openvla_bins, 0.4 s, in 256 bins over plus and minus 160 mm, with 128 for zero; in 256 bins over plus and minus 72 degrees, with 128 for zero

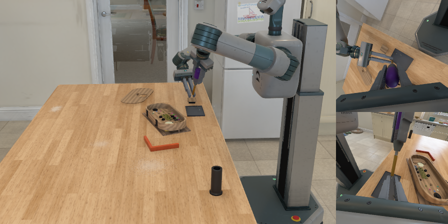R 131 -96 2207, 24 82 -52, -96 11 -27, 14. L 153 -174 2100, -10 62 78, 60 66 -45, 34. Base. Camera 1562, -1 -93 -36

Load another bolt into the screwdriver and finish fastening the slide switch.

118 118 129 133 141 120 85 125 120 110 125 129 128 49 128 128 128
